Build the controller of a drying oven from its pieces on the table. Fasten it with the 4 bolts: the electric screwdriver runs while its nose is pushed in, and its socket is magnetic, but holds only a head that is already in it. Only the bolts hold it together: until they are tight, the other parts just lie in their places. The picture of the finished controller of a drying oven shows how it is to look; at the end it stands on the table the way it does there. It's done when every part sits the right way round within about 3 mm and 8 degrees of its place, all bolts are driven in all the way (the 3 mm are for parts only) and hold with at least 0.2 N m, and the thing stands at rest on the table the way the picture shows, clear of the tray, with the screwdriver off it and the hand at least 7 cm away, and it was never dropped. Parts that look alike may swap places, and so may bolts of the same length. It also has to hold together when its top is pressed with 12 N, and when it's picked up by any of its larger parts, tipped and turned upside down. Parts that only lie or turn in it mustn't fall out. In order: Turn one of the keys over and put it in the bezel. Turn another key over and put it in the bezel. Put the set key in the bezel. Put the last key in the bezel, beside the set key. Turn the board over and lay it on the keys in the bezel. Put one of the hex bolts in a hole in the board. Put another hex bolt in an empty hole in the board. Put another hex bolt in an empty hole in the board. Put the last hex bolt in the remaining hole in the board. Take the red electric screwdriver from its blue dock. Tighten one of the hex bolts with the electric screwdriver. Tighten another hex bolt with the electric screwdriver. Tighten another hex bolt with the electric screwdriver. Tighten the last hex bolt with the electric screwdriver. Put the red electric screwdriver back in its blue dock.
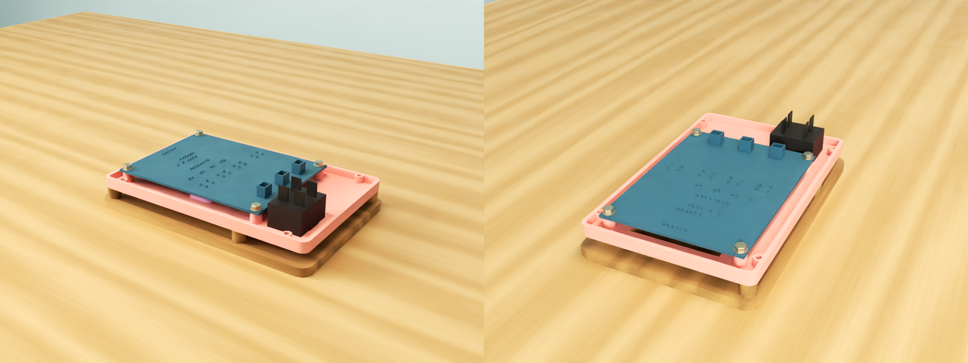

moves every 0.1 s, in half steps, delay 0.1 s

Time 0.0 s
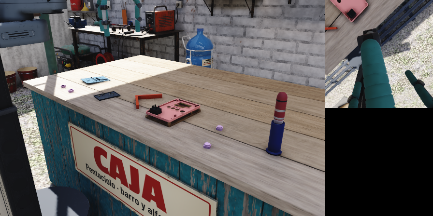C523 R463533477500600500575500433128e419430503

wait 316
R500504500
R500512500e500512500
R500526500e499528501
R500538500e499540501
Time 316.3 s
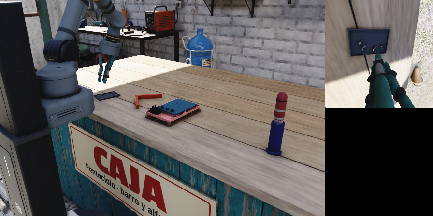C523 R422604581475596493482488402017e422496548

R507518487506528463500
R504522490506520472500
R501522493503514480500
R499518496501506490500
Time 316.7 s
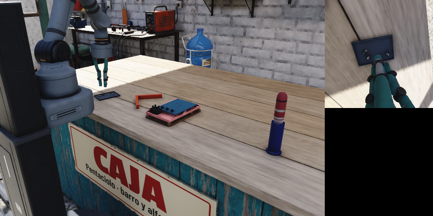C523 R424609579497600499462498408017e409492542

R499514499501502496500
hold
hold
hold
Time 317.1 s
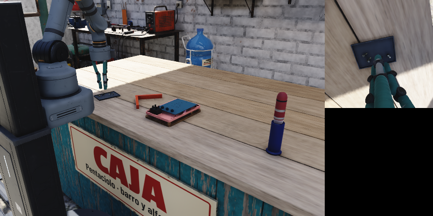C523 R424611578500600500460500409017e407493543

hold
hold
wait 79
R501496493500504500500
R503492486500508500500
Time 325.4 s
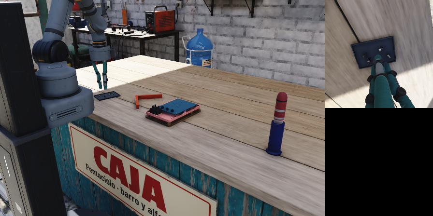C523 R424611578500600500460500408017e407493543

R506490477500514500500
R509492472500518500500
R509498472500518500500
R506504477500516500500
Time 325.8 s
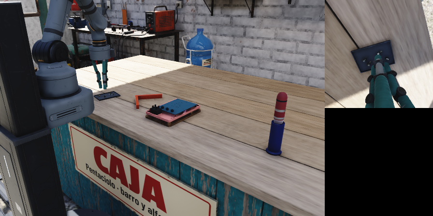C523 R425609574500600500451500413017e407491539

R504510487499510501500
R503512494
R503508500
hold
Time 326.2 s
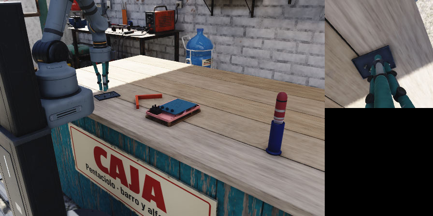C523 R426611571499600500444500417017e408491538

hold
R500500500
hold
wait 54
R499508504
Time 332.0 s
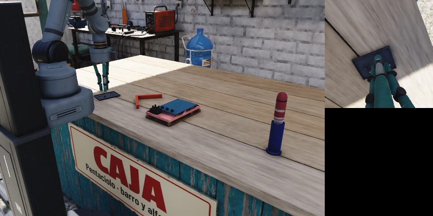C523 R426611571500600500444500417017e408491539

R500516508
R500526514
R500532517
R500530514
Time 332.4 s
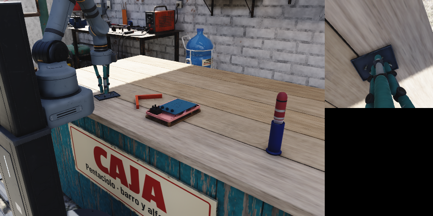C523 R426615572499600500444500417017e410493542

R501524507501500499500
R499516501
R499508499
hold
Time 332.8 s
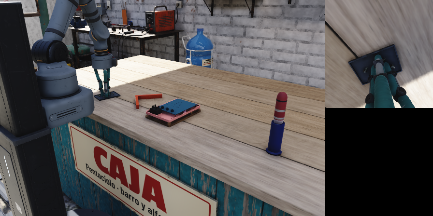C523 R426620574500600500445500417017e411496547

hold
hold
R500500500500500500490
hold
hold
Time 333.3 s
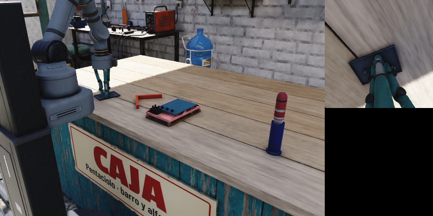C523 R426620574500600500445500417016e411496547

hold
hold
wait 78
R500498500
R500492500
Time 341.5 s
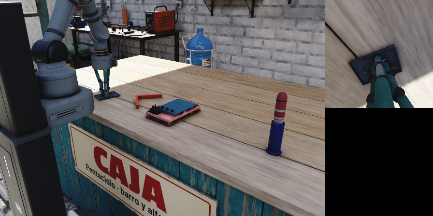C523 R426620574500600500445500417012e411496547

R501484501499494499500
R506478503497484497500
R511478503496472493500
R516482501493456490500
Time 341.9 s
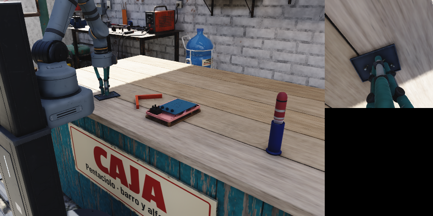C523 R426617574501600499449500414012e410495545

R520488503490444487500
R521496504487436487500
R521500504484432487500
R521500504484430487500
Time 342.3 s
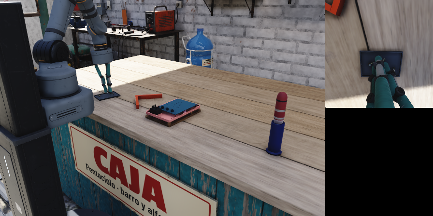C523 R430615575511599495487496401012e408494546

R523498503482432487500
R523498503477432489500
R523498506476432490500
R524498507475434491500
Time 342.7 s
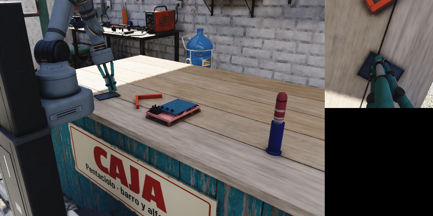C523 R435614576524597489538481409012e407496550

R525498506472434491500
R524498507472436491500
R523498506469436494500
R523498506466436494500
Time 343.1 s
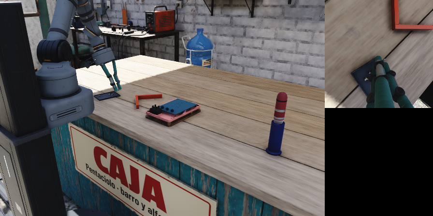C523 R441614577536592485574462445012e406498554

R524498507463436494500e489518523
R523498506462438496500
R523498506462440496500
R524498507459442496500
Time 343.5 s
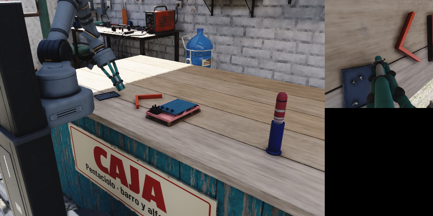C523 R446613579547586480587451497012e405502559

R523498506456444498500
R521498504453444498500
R523498506453446498500
R524498507452446500500
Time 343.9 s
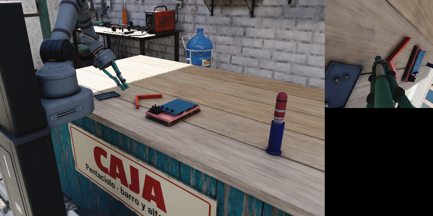C523 R451613580558578476576458549012e404506565

R524498504448448501500
R523500503448452501500
R521500504445452501500
R523498503443452503500
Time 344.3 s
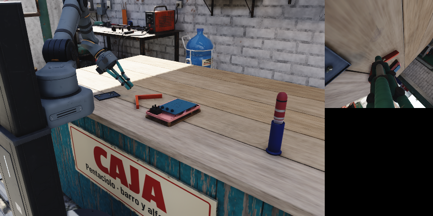C523 R456613581567569472550486585012e404511570

R523498503443456503500
R523500503442458504500
R523500506439460504500
R524500504439462504500
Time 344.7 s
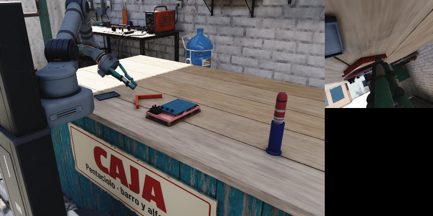C523 R461612582575558469518527594012e404518575

R524500504438462506500
R521502504438464506500
R523502506435468506500
R524500507434470507500
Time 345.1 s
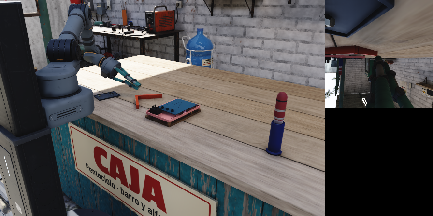C523 R466612583582546466492568573012e405526580

R523502506436472507500
R521504504443476506500
R516512504453482504500
R510520504466488503500
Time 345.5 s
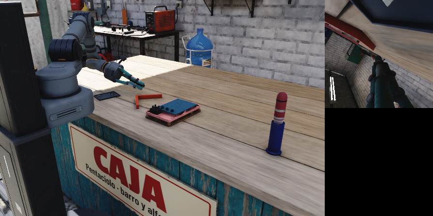C523 R471613584587533465477592530012e406535584

R506524503482492501500
R504524501
R501520501499498501500
R501512501
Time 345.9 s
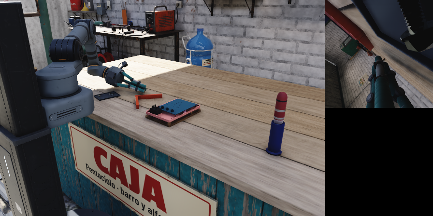C523 R472618584589529465474596513012e406543585

R500506500
hold
R500502500500500500515
R500502500500500500507
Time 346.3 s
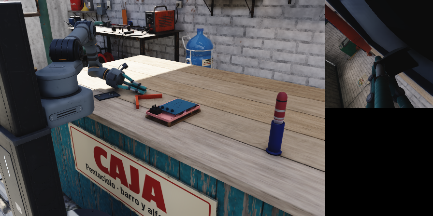C523 R473619584589529465474596512012e407544586

hold
hold
hold
hold
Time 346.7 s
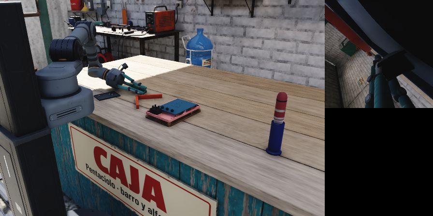C523 R473620585589529465474596512019e407545586

hold
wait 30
R499498501
R496496501
R492490503
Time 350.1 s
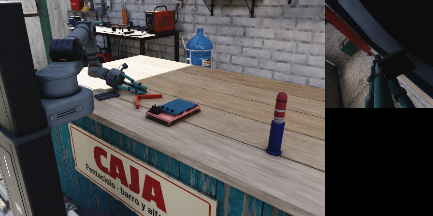C523 R473620585589529465474596512019e407545586

R489484506
R487482507506502503500
R487480504510504507500
R493480501517506514500
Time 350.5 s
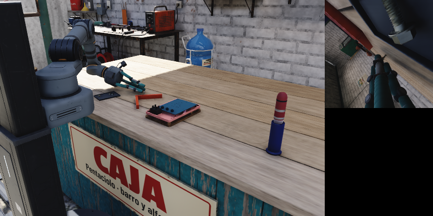C523 R470617586589530465473595514019e405541585

R497482500525508520500
R501488499534512526500
R503492497538514530500
R504494496538518533500
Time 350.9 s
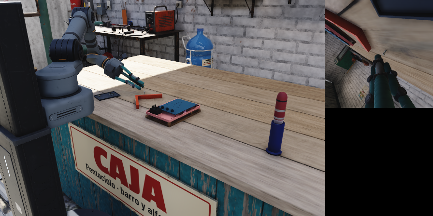C523 R469613586581548468462586533019e408526580

R504496496537520534500
R504498496534522534500e544436445
R503496497532522535500
R504496499532524535500
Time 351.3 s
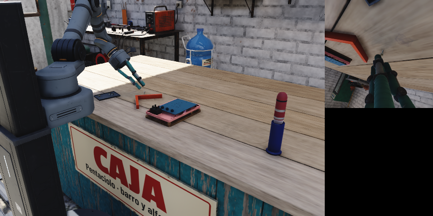C523 R470612585565572474451565557019e418510569

R508498497531526537500
R508498497530528538500
R506498497527528538500
R506500497523528540500
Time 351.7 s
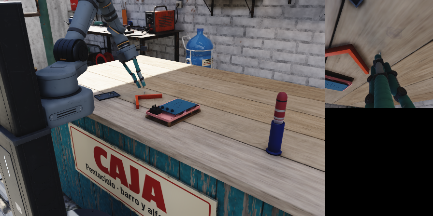C523 R471611585539591484450535579019e429500557

R506504497520528540500
R506508500517522534500
R501510501514516525500
R499510501508510517500
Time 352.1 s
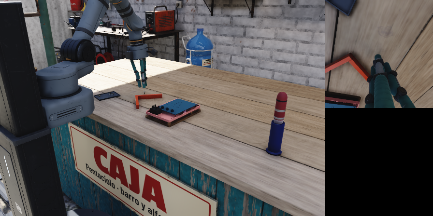C523 R472612584511599495463509592019e443498550

R499510499503506508500
R499508499
hold
hold
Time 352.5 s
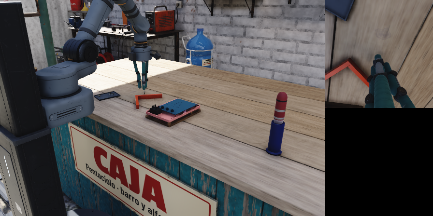C523 R472614584500600500469500595019e447499549

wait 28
R500502500
R500506500
R500510500
R499516501
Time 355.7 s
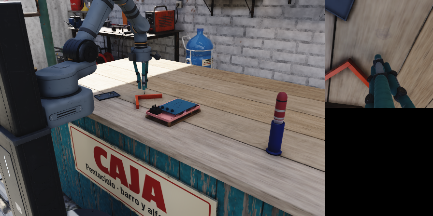C523 R472614584500600500469500595019e447500549

R499520501
R499520501
R500514503501500501500
R500508503
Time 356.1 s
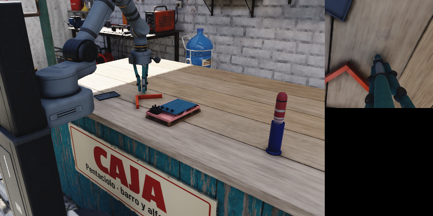C523 R472618584500600500469501595019e448501551

R501506501
hold
hold
hold
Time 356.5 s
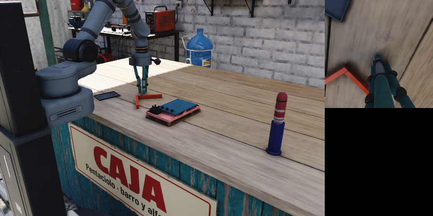C523 R472620585500600500469500595019e449502552

hold
hold
hold
hold
hold
hold
hold
hold
R500500497
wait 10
R500498500
hold
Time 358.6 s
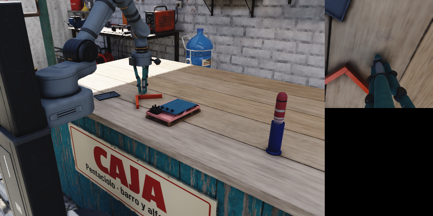C523 R472620584500600500469500595019e449502552

hold
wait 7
R500500500500500500488
hold
hold
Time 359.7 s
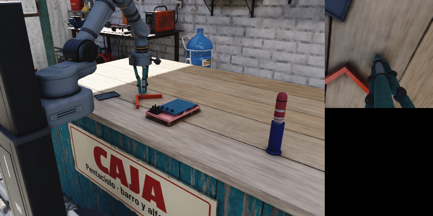C523 R472619584500600500469500595015e449502552

hold
hold
hold
hold
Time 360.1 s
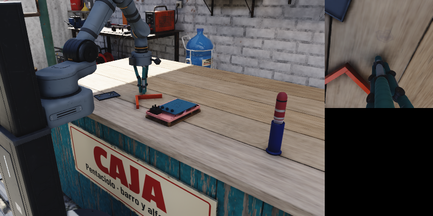C523 R472619584500600500469500595012e449502552

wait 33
R500494500
R501486501
R507476496500502500500
R516470484500506500500
R527472473500512500500
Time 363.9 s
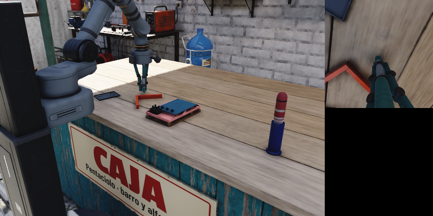C523 R473616584500600500469500595012e449501550

R537478463499516501500
R551482452499520501500
R560486444500524500500
R562488438500526500500
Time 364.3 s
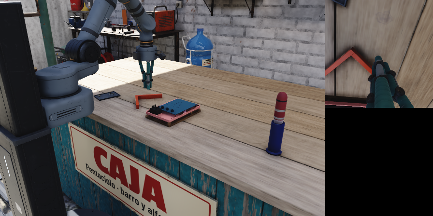C523 R481611576500600500480500598012e452497543

R564486439499526499500
R564488439499524499500
R562490441499524499500
R562488441500526500500e528504469
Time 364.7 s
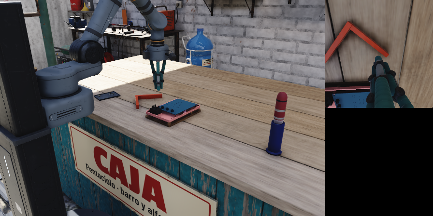C523 R494608563500600500499500600012e460496535

R562486444499524501500
R559492449499522499500
R554500455499520499500
R541508465499514499500
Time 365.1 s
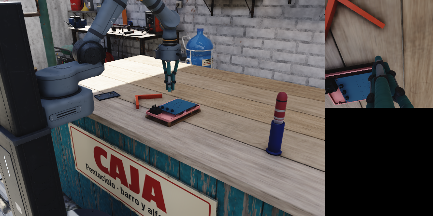C523 R508606551500600500518500598012e467497528

R524514476500508500500
R511516489
R504514496
R501508499
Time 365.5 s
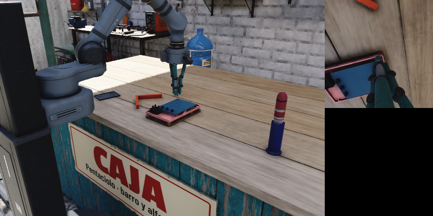C523 R514608545499600500525500597012e472499525

hold
hold
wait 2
R500500500500502500500
hold
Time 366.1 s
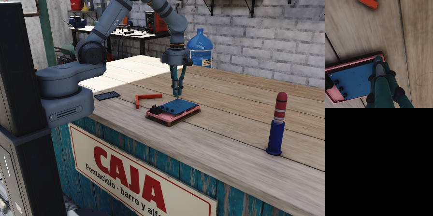C523 R514610545500600500525500597012e472499525

hold
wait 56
R500502500497500506500
R500504500496500510500
R500508500496500510500
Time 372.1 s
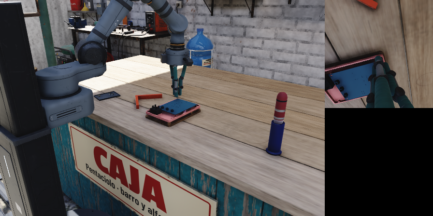C523 R514610545498600499526501597012e473500526

R499508499
R499506499500500503500
R499504499
R501504499
